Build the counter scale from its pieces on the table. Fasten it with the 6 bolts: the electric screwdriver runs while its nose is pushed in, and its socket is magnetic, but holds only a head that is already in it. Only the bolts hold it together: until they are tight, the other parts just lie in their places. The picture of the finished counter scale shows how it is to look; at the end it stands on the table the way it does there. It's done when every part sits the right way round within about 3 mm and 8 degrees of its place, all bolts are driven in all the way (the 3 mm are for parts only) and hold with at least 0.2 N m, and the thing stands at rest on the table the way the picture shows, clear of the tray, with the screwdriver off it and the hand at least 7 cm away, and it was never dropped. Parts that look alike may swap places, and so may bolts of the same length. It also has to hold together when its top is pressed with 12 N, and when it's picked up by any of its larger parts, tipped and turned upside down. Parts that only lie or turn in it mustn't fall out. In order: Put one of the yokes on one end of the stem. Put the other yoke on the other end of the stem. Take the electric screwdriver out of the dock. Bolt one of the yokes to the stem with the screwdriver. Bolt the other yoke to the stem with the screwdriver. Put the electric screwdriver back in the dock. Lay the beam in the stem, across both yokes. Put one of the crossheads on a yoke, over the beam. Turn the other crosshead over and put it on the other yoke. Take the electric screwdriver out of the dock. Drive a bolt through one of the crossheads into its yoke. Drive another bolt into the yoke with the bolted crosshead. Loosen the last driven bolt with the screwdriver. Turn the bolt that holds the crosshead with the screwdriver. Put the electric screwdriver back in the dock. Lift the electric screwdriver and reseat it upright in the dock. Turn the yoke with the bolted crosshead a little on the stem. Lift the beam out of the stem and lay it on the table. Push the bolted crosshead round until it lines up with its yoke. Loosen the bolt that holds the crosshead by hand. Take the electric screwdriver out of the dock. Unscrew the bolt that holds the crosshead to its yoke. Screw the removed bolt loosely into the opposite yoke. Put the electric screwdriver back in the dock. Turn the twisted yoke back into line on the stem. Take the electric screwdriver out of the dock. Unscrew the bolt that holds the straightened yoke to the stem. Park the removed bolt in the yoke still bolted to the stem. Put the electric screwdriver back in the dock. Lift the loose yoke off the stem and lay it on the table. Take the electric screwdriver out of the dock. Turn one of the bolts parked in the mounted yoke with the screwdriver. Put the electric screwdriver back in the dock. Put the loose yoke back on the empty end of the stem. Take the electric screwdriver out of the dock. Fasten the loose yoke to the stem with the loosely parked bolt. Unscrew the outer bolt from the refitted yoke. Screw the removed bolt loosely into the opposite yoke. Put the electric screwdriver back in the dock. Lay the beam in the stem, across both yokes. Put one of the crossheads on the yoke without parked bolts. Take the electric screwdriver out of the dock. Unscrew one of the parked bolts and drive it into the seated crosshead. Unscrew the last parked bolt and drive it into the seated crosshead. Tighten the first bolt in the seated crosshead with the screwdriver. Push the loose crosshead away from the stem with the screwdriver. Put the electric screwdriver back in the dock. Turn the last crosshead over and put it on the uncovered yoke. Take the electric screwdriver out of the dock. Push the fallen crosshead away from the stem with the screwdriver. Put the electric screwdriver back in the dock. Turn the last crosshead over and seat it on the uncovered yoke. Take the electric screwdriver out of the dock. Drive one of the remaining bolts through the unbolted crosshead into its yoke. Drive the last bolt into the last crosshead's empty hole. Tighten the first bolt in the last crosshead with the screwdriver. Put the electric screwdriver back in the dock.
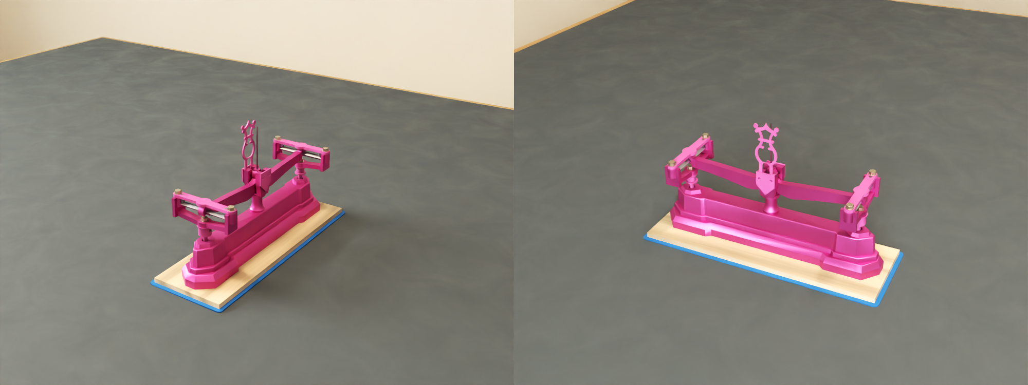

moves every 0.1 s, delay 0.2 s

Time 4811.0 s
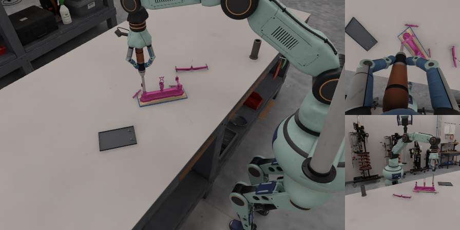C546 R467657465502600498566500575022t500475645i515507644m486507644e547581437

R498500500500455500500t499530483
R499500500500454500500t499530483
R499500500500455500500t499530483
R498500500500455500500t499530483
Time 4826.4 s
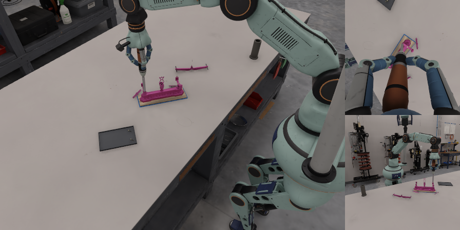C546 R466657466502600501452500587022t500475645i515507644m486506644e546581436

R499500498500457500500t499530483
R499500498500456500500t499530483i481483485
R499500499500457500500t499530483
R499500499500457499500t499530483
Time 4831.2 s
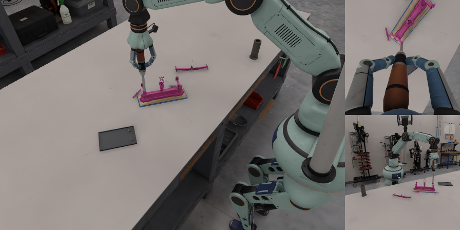C546 R467656464498600499537500407022t500475645i515507644m486506644e549576435

R498499500500549500500t499530483
R498499500499549500500t499530483
R498499500499549500500t499530483
R499499501500550500500t499530483
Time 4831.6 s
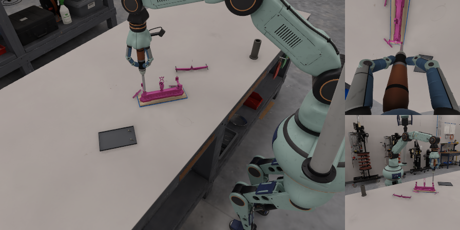C546 R466655463498600501470500404022t500475645i515507644m486506644e548577435

R499499502500550500500t499530483
R499499502500550500500t499530483
R499499502500550500500t499530483
R500499501500549500500t499530483
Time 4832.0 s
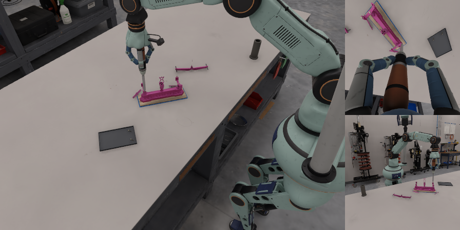C546 R465655464499600502413500452022t500475645i515507644m486506644e547579435

R500499502500550500500t499530483
R500499502500550500500t499530483
R501499502500549500500t499530483
R501499502500550500500t499530483
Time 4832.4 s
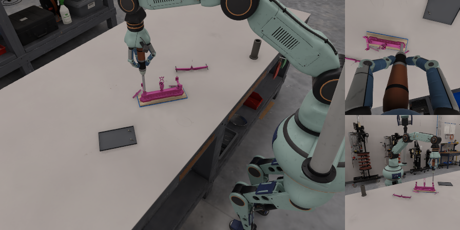C546 R465655465501600502403501525022t500475645i515507644m486506644e546581435

R501499502500550500500t499530483
R502500501500549501500t499530483
R502499501500549501500t499530483
R502498500499550500500t499530483
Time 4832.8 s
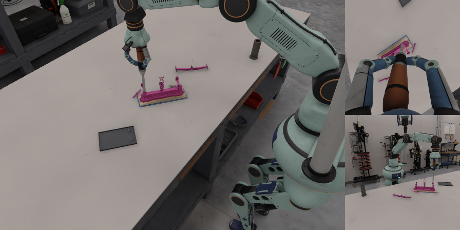C546 R466655465503600501440501580022t500475645i515507644m486506644e545582436

R502499500499550500500t499530483
R502500500500550500500t499530483
R502499499500549500500t499530483
R502499499500549500500t499530483
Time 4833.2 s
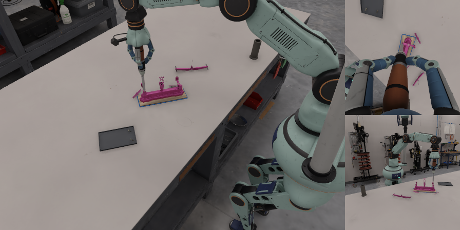C546 R466655466502600499511501599022t500475645i515507644m486506644e546581437

R502499499500550500500t499530483
R502499498500550500500t499530483
R501499498500550500500t499530483
R501498498500543500500t499530483
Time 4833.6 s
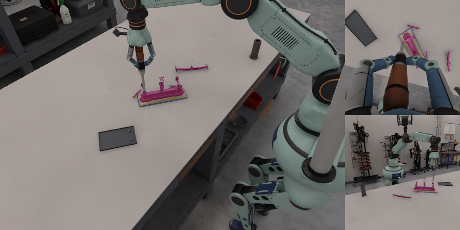C546 R467655465501600498583500556022t500475645i515507644m486506644e547579437

R501499499500534500500t499530483
R500499499500522500500t499530483
Rt499530483
R500499500t499530483
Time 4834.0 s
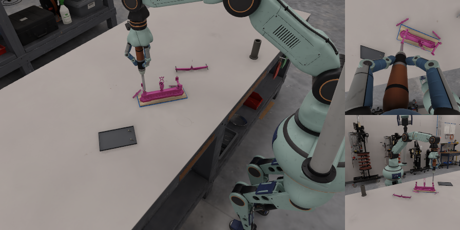C546 R468655465500600498600500504022t500475645i515507644m486506644e548578436

R501499500500500500500t499530483
Rt499530483
R500499500t499530483
Rt499530483
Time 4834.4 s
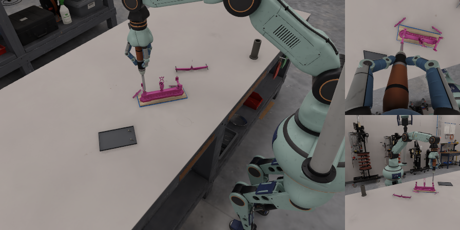C546 R468655464500600497600500496022t500475645i515507644m486506644e548578436

Rt499530483
Rt499530483
Rt499530483
Rt499530483
Rt499530483
Rt499530483
Rt499530483
Rt499530483
Rt499530483
Rt499530483
Rt499530483
Rt499530483
Rt499530483i480484485
Rt499530483
Rt499530483
Rt499530483
Rt499530483
Rt499530483
R500500500t499530483
Rt499530483
R500501501t499530483
R500502501t499530483
R499503500500498501500t499530483
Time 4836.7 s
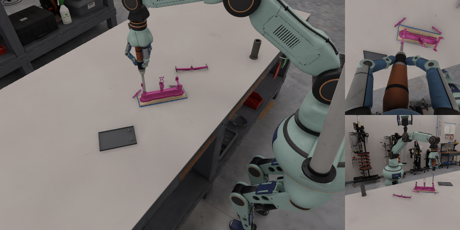C546 R467656465500600497600500496022t500475645i515507644m486506644e548578436

R500502500500494501500t499530483
R500500501500485500500t499530482
R500500501500471500500t499530483i480483485
R499500501500462500500t499530483
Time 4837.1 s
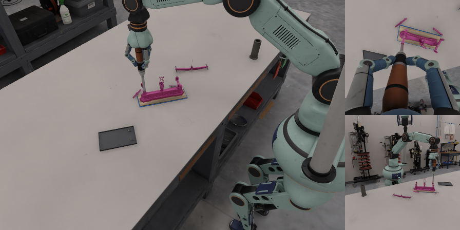C546 R467657465500600497600500504022t500475645i515507644m486506644e548579437

R499500501500458500500t499530483
R499500501500457500500t499530483
R498500501500456500500t499530483
R498500501500456500500t499530483
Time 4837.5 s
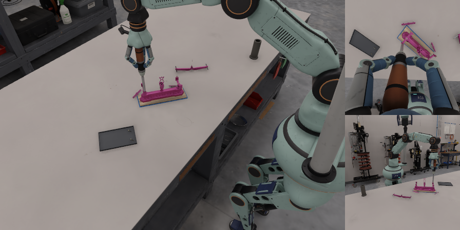C546 R467657465501600498582500558022t500475645i515507644m486506644e547580437

R499500500500457501500t499530483
R499500500500457501500t499530483
R498500500500456500500t499530483
R498501500500457500500t499530483
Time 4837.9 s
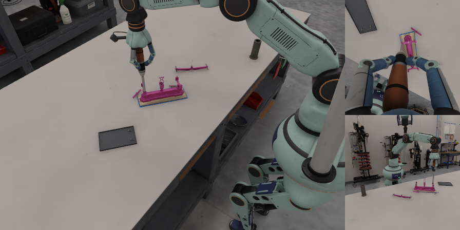C546 R467657466502600499537501593022t500475645i515507644m486506644e546581437

R498501500500456500500t499530483
R498500499500457500500t499530483
R498500499500457500500t499530483
R499500499500457500500t499530483
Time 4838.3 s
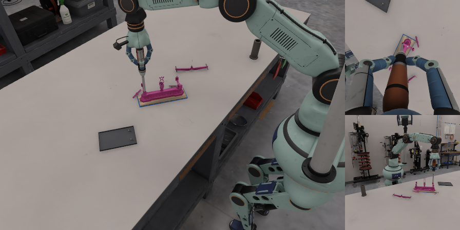C546 R466657466503600500471501596022t500475645i515507644m486506644e545582436

R499500499500457500500t499530483
R499500499500457501500t499530483
R500500499500457501500t499530483
R501500498500457500500t499530483
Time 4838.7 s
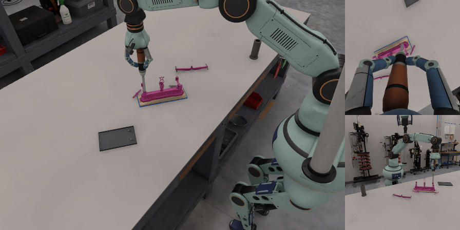C546 R465657465502600502413501550022t500475645i515507644m486506644e546581436

R500500498500456500500t499530483
R500500499500457500500t499530483
R500500499500457500500t499530483
R501500499500457500500t499530483
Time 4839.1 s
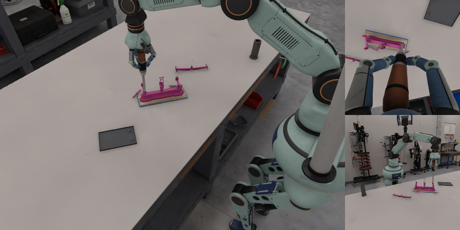C546 R465657465500600502400500495022t500475645i515507644m485506644e547580435

R501500498500456500500t499530483
R501500498500456500500t499530483
R501500499500457500500t499530483m524478479
R502500500500457500500t499530483
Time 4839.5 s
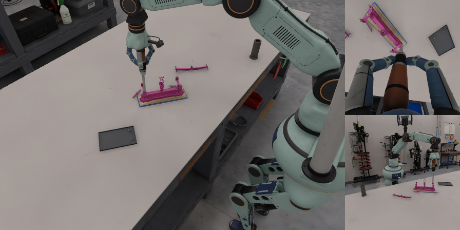C546 R466657464498600502431500428022t500475645i515507644m485506644e548578435

R502500500500457500500t499530483
R501500500500457500500t499530483
R501500500500457500500t499530483
R501500500500460500500t499530483
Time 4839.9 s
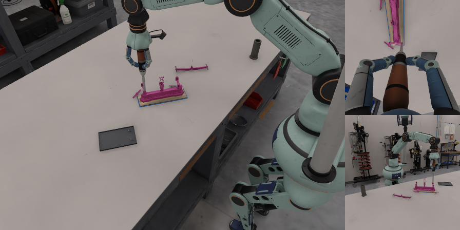C546 R466657464498600500489500401022t500475645i515507644m486506644e548577435

R501500500500469500500t499530483
R501500500500479500500t499530483
R501500500500490500500t499530483
Rt499530483
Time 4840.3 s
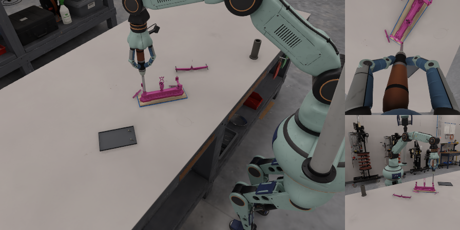C546 R467657464498600499542500409022t500475645i515507644m486506644e549577436

Rt499530483
Rt499530483
R500500500500500500500t499530483
Rt499530483
Rt499530483
Rt499530483i481482484
Rt499530483
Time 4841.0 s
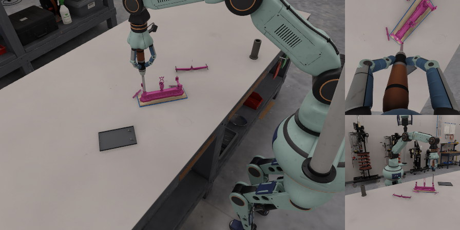C546 R467657464498600499547500412022t500475645i515507644m486506644e549577436

Rt499530483
Rt499530483
Rt499530483
Rt499530483
Rt499530483
Rt499530483
Rt499530483
Rt499530483
Rt499530483
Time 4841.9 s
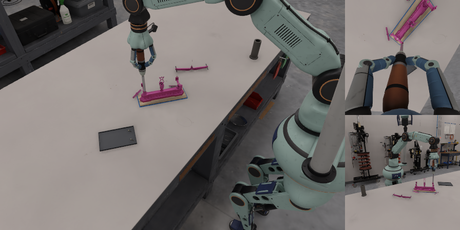C546 R467657464498600499547500412022t500475645i515507644m486506644e549577436

Rt499530483
Rt499530483
Rt499530483
Rt499530483
Rt499530483
Rt499530483
R500499500t499530483
R500498500t499530483
R500496500500504500500t499530483
R500494499500510500500t499530483i480483484
R499494499500522500500t499530483
R498497500500536500500t499530483
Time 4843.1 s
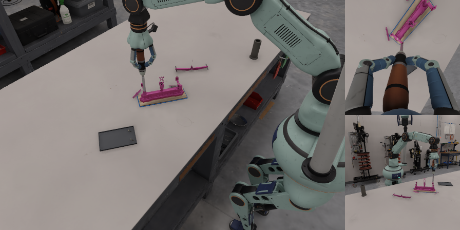C546 R467656464498600499542500409022t500475645i515507644m486506644e549576435

R498499500500545500500t499530483
R498499500500549500500t499530483
R498499500500550500500t499530483
R498499501500550500500t499530483
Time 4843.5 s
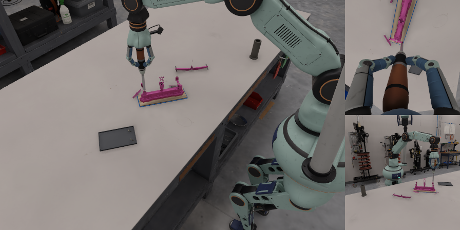C546 R466655464498600500487500401022t500475645i515507644m486506644e548577435

R499499501500550500500t499530483
R499499501500549500500t499530483
R499499502500550500500t499530483
R499499502500550500500t499530483
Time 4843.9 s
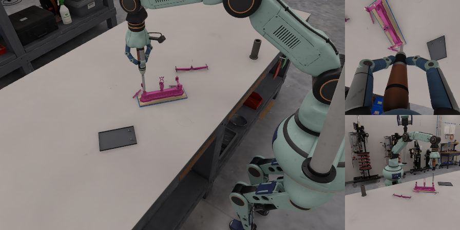C546 R465655464499600502429501430022t500475645i515507644m486506644e548578435

R499499502500550500500t499530483
R500499501500550500500t499530483
R501500502500550501500t499530483
R501500502500549501500t499530483
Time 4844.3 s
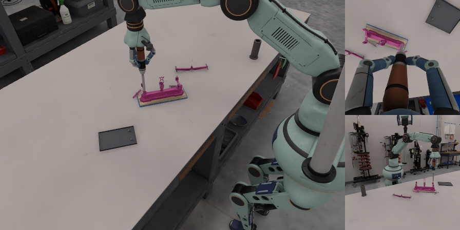C546 R465655465501600502400501509022t500475645i515507644m486506644e546581435

R501499502499549500500t499530483
R501499502499550500500t499530483
R502499501500550500500t499530483
R502499500500549500500t499530483
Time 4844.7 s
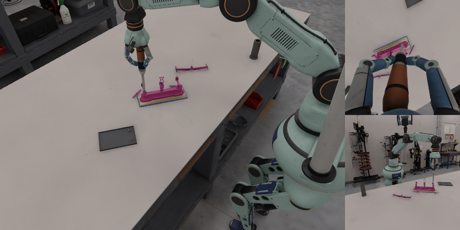C546 R465655466502600501434501575022t500475645i515507644m486506644e546582436

R502499500500549500500t499530483
R502499501500550500500t499530483
R502499501500549500500t499530483
R502499500500550500500t499530483
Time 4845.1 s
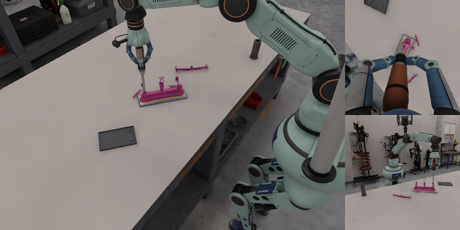C546 R466655466503600499503501600022t500475645i515507644m486506644e546582437

R502499499500550500500t499530483
R502499498500550500500t499530483
R501499498500549500500t499530483
R501499498500549500500t499530483
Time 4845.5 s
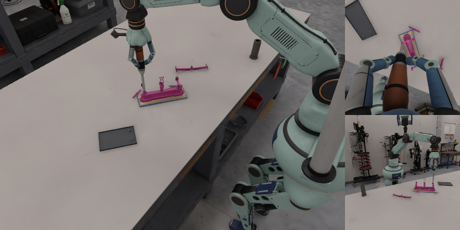C546 R467655466502600498572500570022t500475645i515507644m486506644e547580437

R501499498500543500500t499530483
R500499499500533501500t499530483
R500499499500520500500t499530483
R501499500500508500500t499530483
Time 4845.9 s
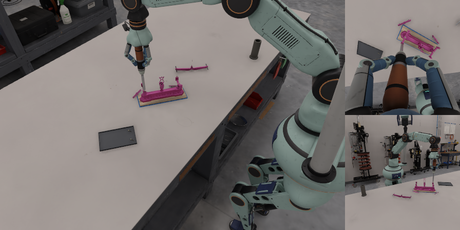C546 R467655465500600497600500509022t500475645i515507644m486506644e548578437

R500499500t499530483
Rt499530483
R500499500500500500500t499530483
Rt499530483
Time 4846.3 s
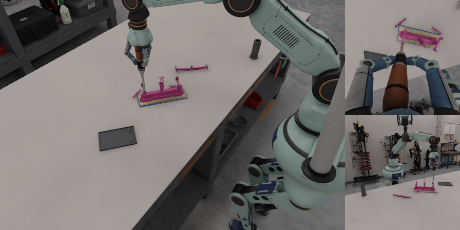C546 R467655465500600497600500496022t500475645i515507644m486506644e548578437

Rt499530483
Rt499530483
Rt499530483
Rt499530483
Rt499530483
Rt499530483
Rt499530483
Rt499530483
Rt499530483
Rt499530483
Rt499530483
Rt499530483
Rt499530483
Rt499530483
Rt499530483
Rt499530483m524478478
Rt499530483
Rt499530483
Rt499530483
R501500499t499530483
R501501499t499530483
R501502500t499530483
R501503500t499530483
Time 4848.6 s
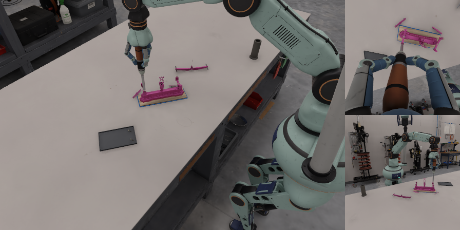C546 R467656465500600497600500496022t500475645i515507644m486506644e548578436

R501502500500496500500t499530483
R500501500500489500500t499530483
R500500501500476500500t499530483
R500501501500464500500t499530483
